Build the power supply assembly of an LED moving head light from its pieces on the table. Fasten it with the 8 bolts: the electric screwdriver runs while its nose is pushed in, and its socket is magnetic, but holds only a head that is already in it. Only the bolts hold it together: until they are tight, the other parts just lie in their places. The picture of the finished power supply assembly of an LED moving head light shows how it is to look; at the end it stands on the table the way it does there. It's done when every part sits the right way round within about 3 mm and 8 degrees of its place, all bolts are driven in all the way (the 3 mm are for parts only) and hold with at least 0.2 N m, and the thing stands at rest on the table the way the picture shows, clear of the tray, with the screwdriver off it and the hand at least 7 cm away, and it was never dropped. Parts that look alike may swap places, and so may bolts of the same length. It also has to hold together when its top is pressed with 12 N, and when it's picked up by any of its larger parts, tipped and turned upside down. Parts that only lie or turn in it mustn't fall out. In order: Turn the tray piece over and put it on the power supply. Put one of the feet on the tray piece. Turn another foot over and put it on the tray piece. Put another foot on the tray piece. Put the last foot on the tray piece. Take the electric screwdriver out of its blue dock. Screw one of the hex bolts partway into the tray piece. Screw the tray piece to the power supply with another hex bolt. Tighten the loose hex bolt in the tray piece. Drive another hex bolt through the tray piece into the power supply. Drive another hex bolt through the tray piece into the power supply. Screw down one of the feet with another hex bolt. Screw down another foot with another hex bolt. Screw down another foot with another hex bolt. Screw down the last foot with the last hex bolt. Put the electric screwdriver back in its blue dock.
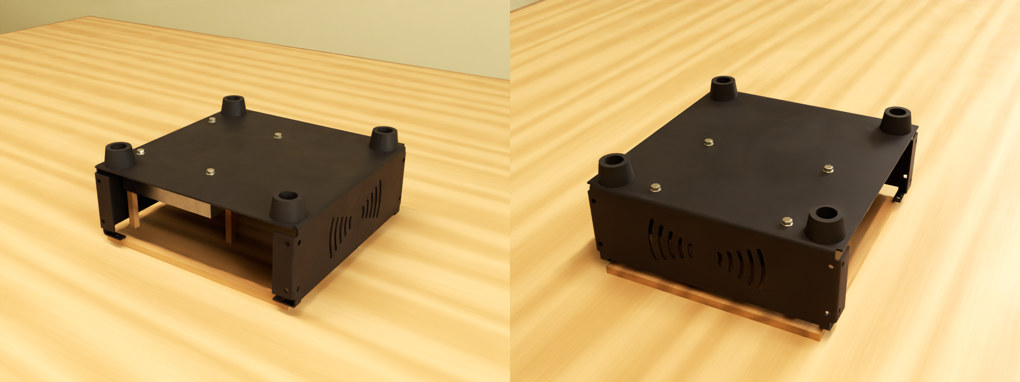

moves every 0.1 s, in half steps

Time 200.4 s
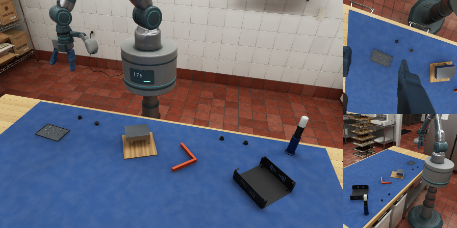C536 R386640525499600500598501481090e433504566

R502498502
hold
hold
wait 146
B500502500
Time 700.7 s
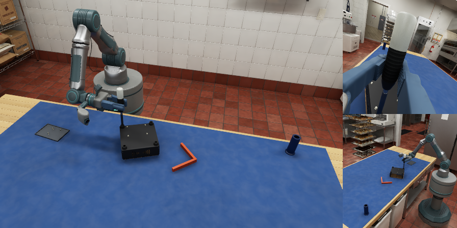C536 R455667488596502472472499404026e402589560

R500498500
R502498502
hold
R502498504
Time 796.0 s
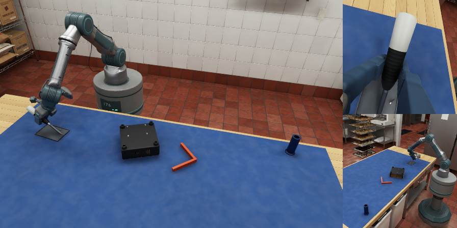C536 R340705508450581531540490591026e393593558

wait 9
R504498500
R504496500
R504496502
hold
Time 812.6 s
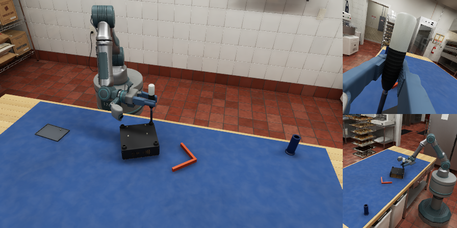C536 R491665497596501472472500404026e422584565

R500498504
R498500504
hold
R498496502
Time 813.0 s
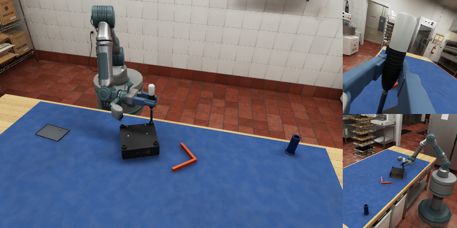C536 R491666497596500472472500404026e422585565

hold
hold
hold
hold
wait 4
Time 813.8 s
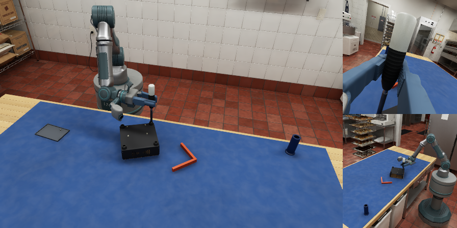C536 R491666497596501472472500404026e422585565

hold
hold
R498498502
R498500502
R498496502
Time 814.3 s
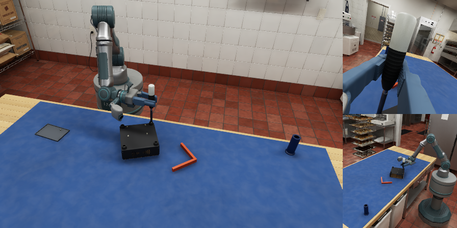C536 R491666497596501472472500404026e422585565

hold
hold
hold
hold
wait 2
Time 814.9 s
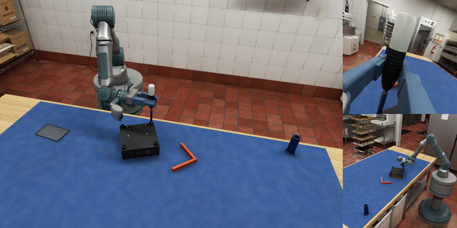C536 R491666497596501472472500404026e422585565

hold
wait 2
R498494504
R498492502
R498494500
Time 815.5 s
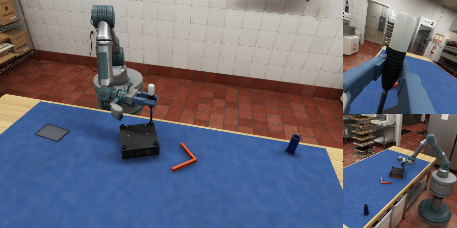C536 R491665497596501472472500404026e422584565

hold
R498498500
R498498502
hold
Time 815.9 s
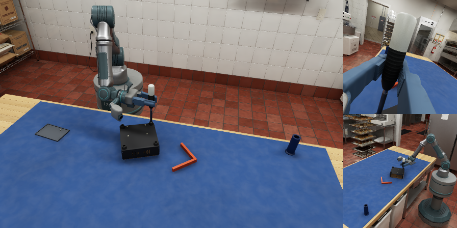C536 R491665496596501472472500404026e422585565

R500500504
hold
R500500502
hold
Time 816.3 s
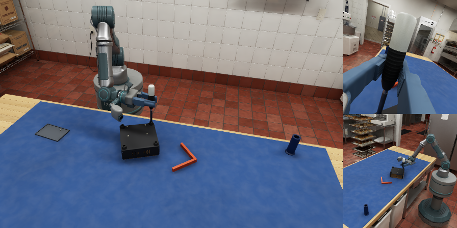C536 R491666497596501472472500404026e422585564

hold
R498496504
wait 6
R500496500
hold
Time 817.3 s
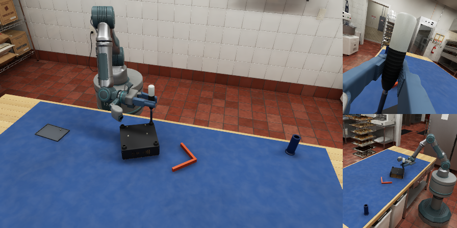C536 R491666496596501472472500404026e422585564

R500498500
hold
R500498500
hold
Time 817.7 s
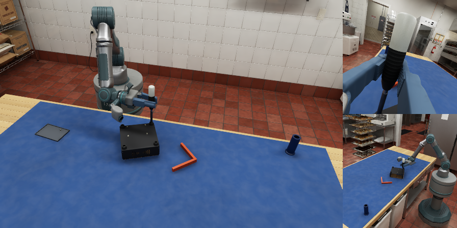C536 R491667496596501472472500404026e422586564

hold
R500496502
R500498504
hold
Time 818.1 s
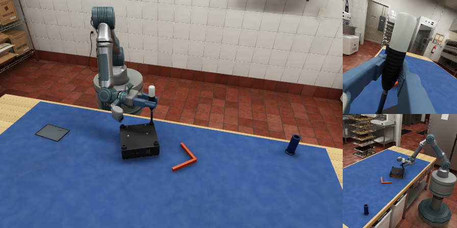C536 R492667496596501472472500404026e422586563

hold
R497498506
hold
R496498504
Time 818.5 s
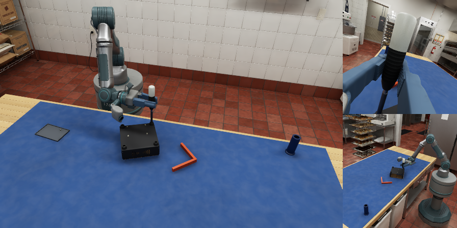C536 R491667496596500472472500404026e422586563

R496498502
R496498500
hold
hold
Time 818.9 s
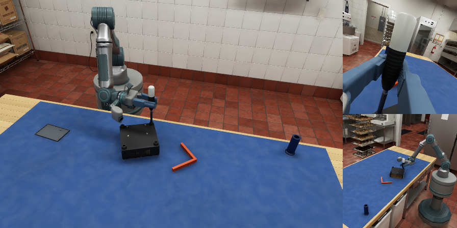C536 R491667496596501472472501404026e422586563

R500496502
R502494502
R502496502
R500496504
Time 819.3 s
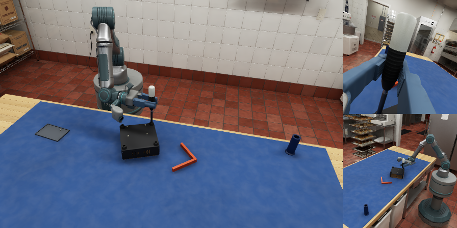C536 R491667496596501472472500404026e422586563

hold
R497496506
hold
R496498502
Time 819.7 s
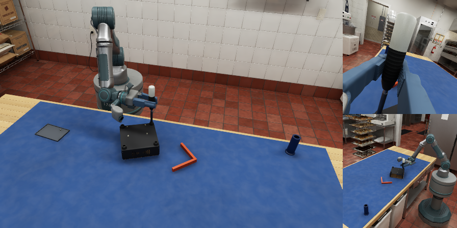C536 R491667497596501472472500404026e422586564

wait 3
R500498502
hold
hold
R500496502
hold
hold
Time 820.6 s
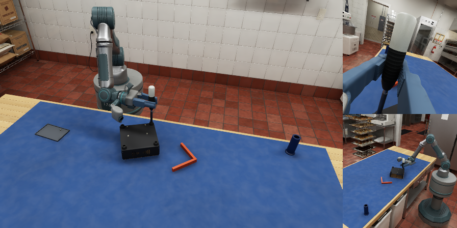C536 R491667496596501472472500404026e422586563

hold
hold
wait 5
R500498502
hold
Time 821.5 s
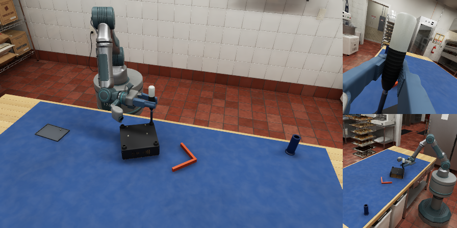C536 R491667496596501472472500404026e422586563

R500496502
R500496504
hold
R497498506
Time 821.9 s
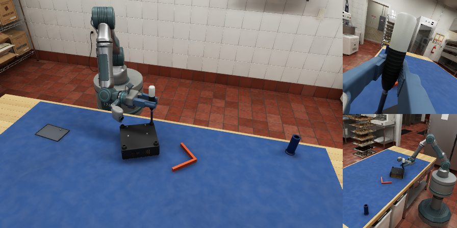C536 R492667496596501472472500404026e422586563

R496496504
hold
R496498502
R496496500
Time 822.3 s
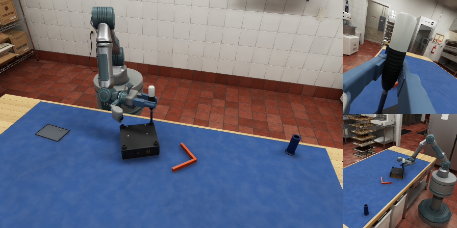C536 R491667496596501472472500404026e422586563

hold
R498498500
R500496500
R502496500
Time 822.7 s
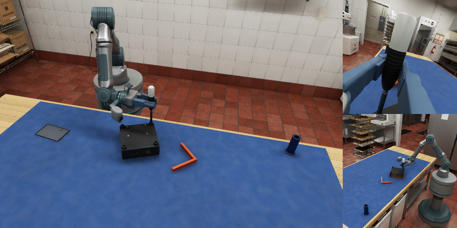C536 R491667496596501472472501404026e422586563

R502496502
R502496504
hold
R499496506
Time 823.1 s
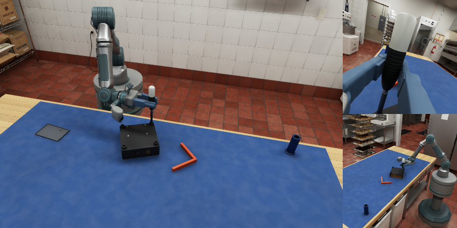C536 R491667496596501472472500404026e422586563

hold
R497498506
R498498504
R496498504
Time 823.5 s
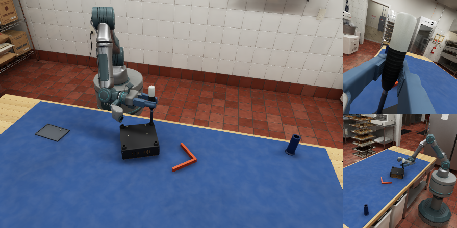C536 R491667496596501472472499404026e422586563

R496498502
hold
R498496500
hold
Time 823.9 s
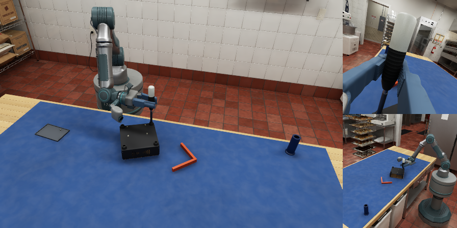C536 R491667496596501472472500404026e422586563

R500496500
hold
hold
R500496504
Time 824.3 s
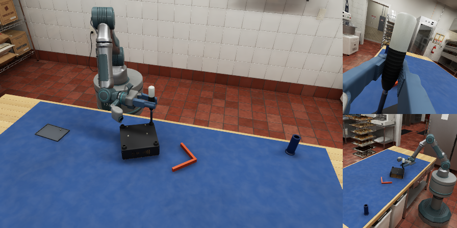C536 R491667496596501472472500404026e422586563

hold
hold
hold
hold
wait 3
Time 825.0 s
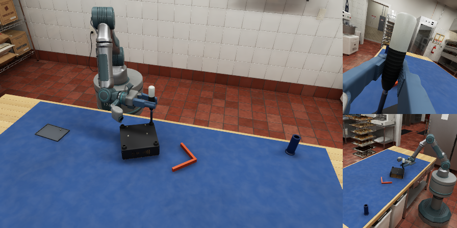C536 R491667496596501472472500404026e422586563

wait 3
R498498504
R498500504
R500502502
R500506502
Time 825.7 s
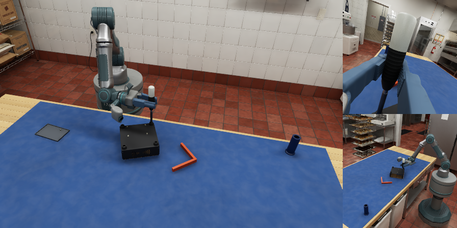C536 R491667496596501472472500404026e422586563

R500506502
R498506502
hold
hold
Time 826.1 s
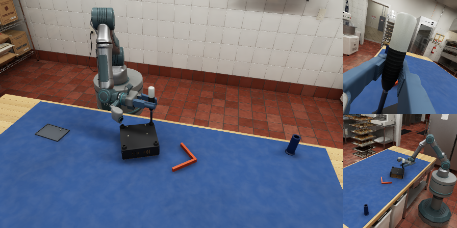C536 R491668496596501472472500404026e422587562

R500504504
R500506504
hold
hold
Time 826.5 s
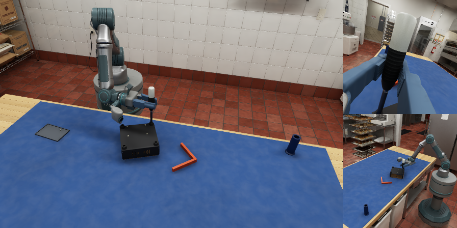C536 R491668496596501472472500404026e422587562

hold
hold
hold
hold
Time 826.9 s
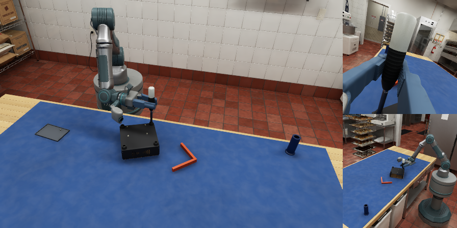C536 R491668496596501472472500404026e422587562

hold
hold
hold
hold
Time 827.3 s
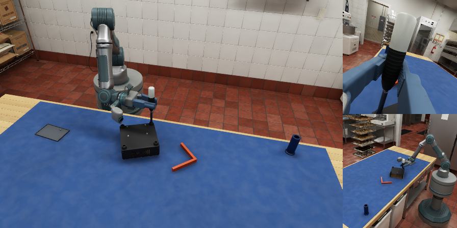C536 R491668496596501472472500404026e422587562

hold
hold
hold
hold
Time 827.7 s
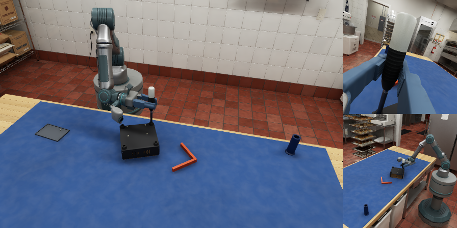C536 R491668496596501472472500404026e422587562

hold
hold
R500504504
hold
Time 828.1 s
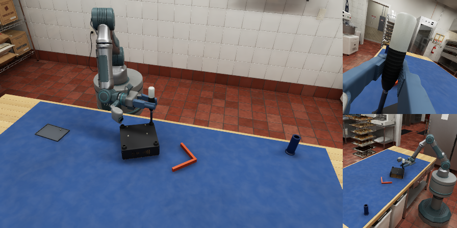C536 R491669496596501472472500404026e422587562

R500504502
R500504502
hold
hold
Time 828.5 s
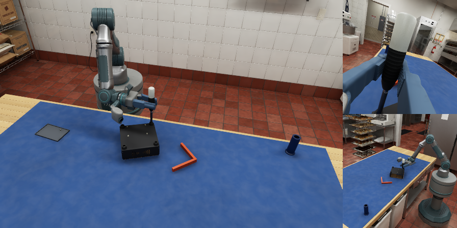C536 R491669496596501472472500404026e422587562

hold
hold
R500504504
hold
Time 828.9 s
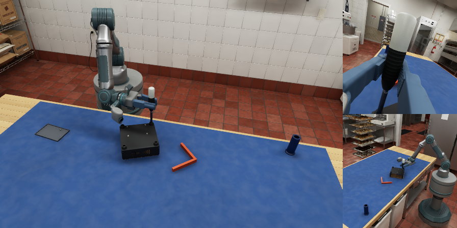C536 R491669496596501472472500404026e422587562

hold
hold
hold
R500504504
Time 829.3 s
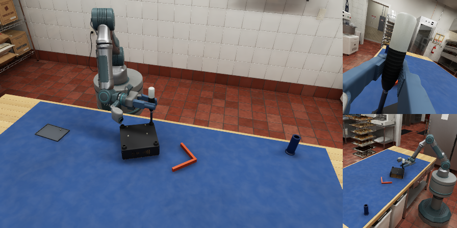C536 R491669496596501472472500404026e422587562

hold
R500506504
hold
hold
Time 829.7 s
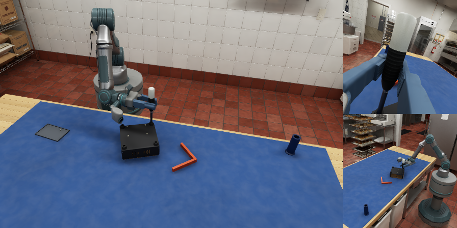C536 R491669496596501472472500404026e422587562

hold
hold
hold
hold
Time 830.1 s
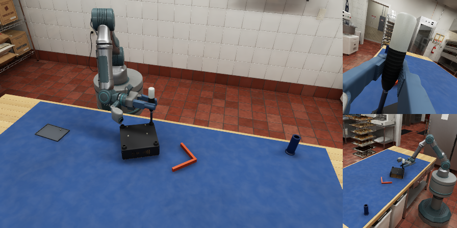C536 R491669496596501472472500404026e422587562

hold
hold
R500504502
hold
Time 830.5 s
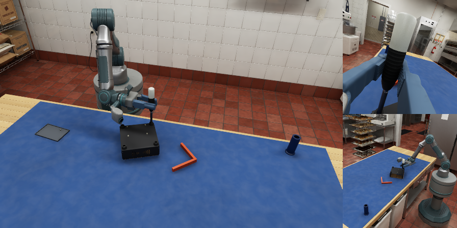C536 R491669496596501472472500404026e422587562

hold
hold
hold
hold
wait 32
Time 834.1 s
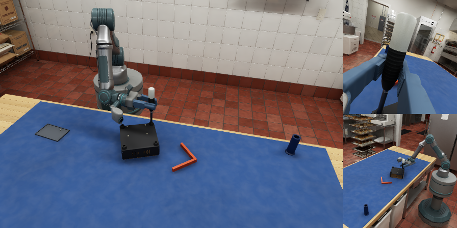C536 R491669496596501472472500404026e422587562

hold
hold
hold
hold
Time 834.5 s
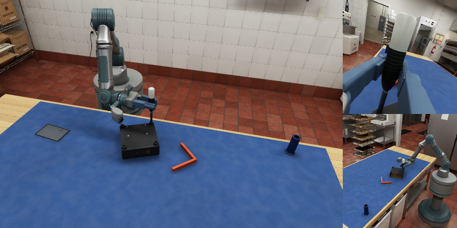C536 R491669496596501472472500404026e422587562

hold
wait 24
R500496504
R502486504
R502470504
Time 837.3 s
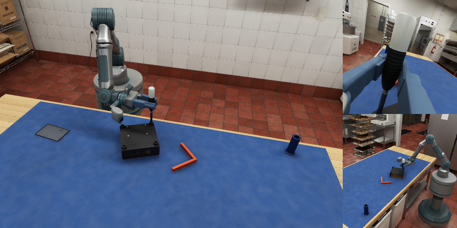C536 R491669496596501472472500404026e422586563

R496452504
R470444503500508498500
R436450500500516500500
R410468497500522500500
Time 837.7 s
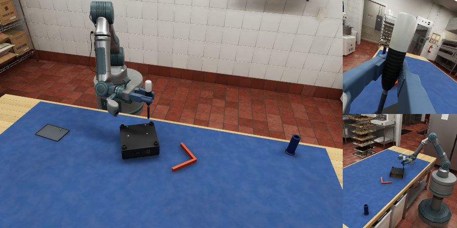C536 R485659496594501466466500406026e419580571

R398488496500524500500
R392498495500526500500
R390496495500526500500
R390494495500526500500
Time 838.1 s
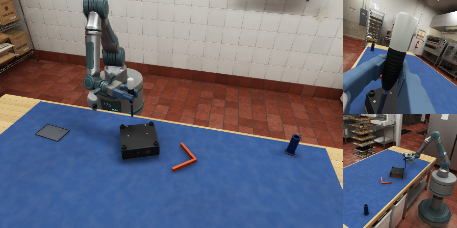C536 R463658495586501449449500414026e410576577

R390494495500526500500
R390496497500528500500
R390498499500528500500
R390500497500528500500
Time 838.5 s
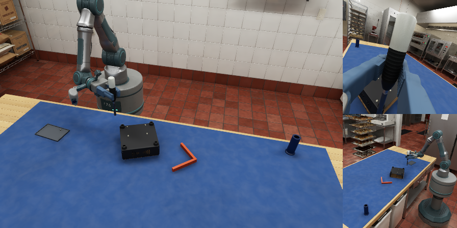C536 R439657495575501434434500425026e402574582

R390498497502528500500
R392498499502528502500
R392496499500528502500
R390496499500526500500
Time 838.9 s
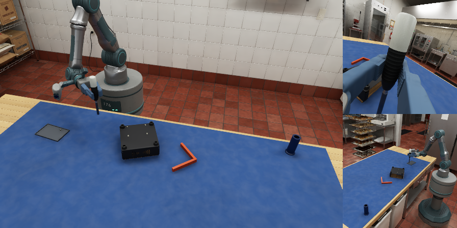C536 R419657494562502422422500438026e395573587

R388498499502526500500
R388498499502528500500
R390496499502528500500
R390496499502528500500
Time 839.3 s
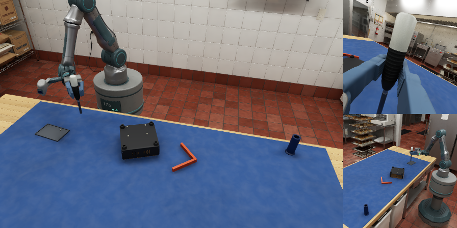C536 R392657494544503410410500456026e389573591

R386496499500528502500
R386502497500528502500
R390512497502528500500
R406534499502526500500
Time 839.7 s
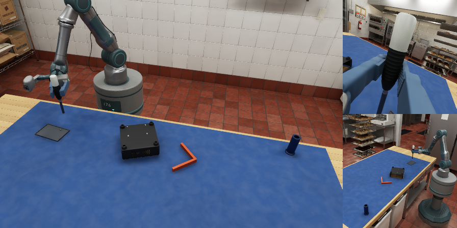C536 R371658494528503404404500472026e382574592

R426560499502520500500
R454584499500512500500
R480592500500506500500
R496576502500504500500
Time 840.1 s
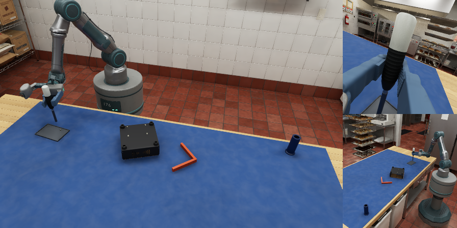C536 R357675494516504401401500484026e370584582

R502552502
R504526502
R502508500
hold
